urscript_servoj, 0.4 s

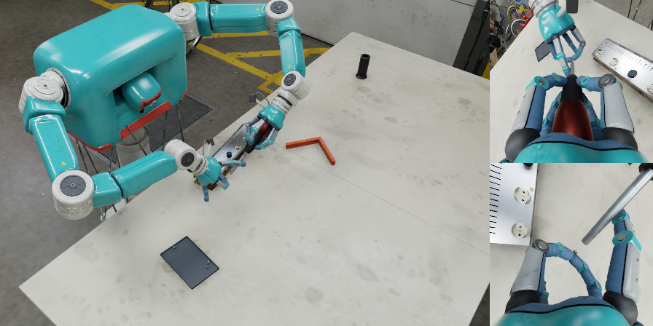R joints 68 40 -72 108 -117 50 -72, 457 -3 79, 24 56 -79, 91 -40 -1, 0, tips 0 -6 110, 75 0 122, 0 5 110, -83 0 119. L joints 85 59 -88 92 -31 49 -159, 479 105 172, -13 -78 -62, -99 6 13, 23, tips 0 19 121, 17 0 122, 0 -17 121, -18 0 121. Torso joints 387. Base. Camera 1098 -713 1091, -45 56 -70, 78 63 0
servoj([1.1857, 0.6978, -1.2541, 1.8780, -2.0468, 0.8769, -1.2592]) # right
rq_move(255) # right
set_thumb([0.000, -0.006, 0.110]) # right
set_index([0.075, 0.000, 0.122]) # right
set_middle([0.000, 0.005, 0.110]) # right
set_ring([-0.083, 0.000, 0.119]) # right
servoj([1.4783, 1.0289, -1.5366, 1.6050, -0.5463, 0.8579, -2.7671]) # left
rq_move(209) # left
set_thumb([0.000, 0.019, 0.121]) # left
set_index([0.017, 0.000, 0.122]) # left
set_middle([0.000, -0.017, 0.121]) # left
set_ring([-0.018, 0.000, 0.121]) # left
set_torso([0.387])
set_base([0.000, 0.000, 0.0000])

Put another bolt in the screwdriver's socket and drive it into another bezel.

servoj([1.1858, 0.7004, -1.2537, 1.8791, -2.0449, 0.8763, -1.2615]) # right
set_thumb([0.000, 0.001, 0.105]) # right
set_middle([0.000, -0.006, 0.100]) # right
set_ring([-0.084, 0.000, 0.118]) # right
servoj([1.4735, 1.0049, -1.5400, 1.6071, -0.5592, 0.8314, -2.7555]) # left
rq_move(240) # left
set_thumb([0.000, -0.001, 0.108]) # left
set_index([-0.015, 0.003, 0.099]) # left
set_middle([-0.001, 0.014, 0.100]) # left
set_ring([0.014, 0.003, 0.097]) # left
